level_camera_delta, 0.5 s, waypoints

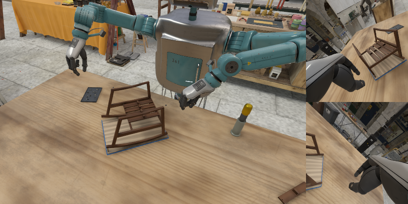R -317 391 668, 0 100 0, -46 0 -89, 12, tips 15 28 124, 15 66 125, 7 43 74. L 146 466 523, -7 99 12, 93 2 38, 10, tips 15 -29 125, 15 -65 126, 6 -43 74. Base. Camera 678, 1 65 76, 100 -1 0

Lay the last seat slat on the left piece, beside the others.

R500500500500500500499t500500500i499501500m500501499 L604512435489499494501t500501500i500500500m500499500 B500500500
